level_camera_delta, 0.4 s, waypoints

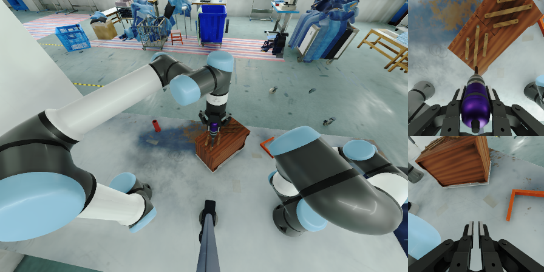R 494 678 363, -70 65 29, 60 33 72, 8. L 45 460 400, -1 100 -1, 99 1 -14, 36. Camera 856, 0 80 60, 100 0 0

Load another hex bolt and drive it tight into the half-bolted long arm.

R571525476479519483501 L494503498500501501490
